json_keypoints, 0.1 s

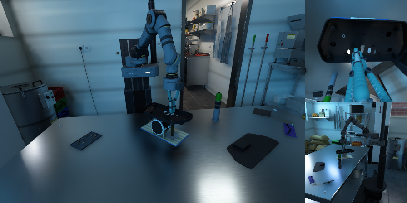R 519 230 136, 0 0 -100, -4 -100 0, 6. Base. Camera 1293 96 512, -93 3 -37, 5 100 -5
{"arm": {"points": [518.8, 230.6, 256.0, 519.5, 243.6, 136.0, 518.5, 217.3, 136.0]}, "base": [0.0, 0.0, 0.000]}

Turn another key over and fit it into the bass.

{"arm": {"points": [515.7, 230.3, 254.1, 514.2, 244.0, 134.0, 517.6, 216.1, 134.1]}}
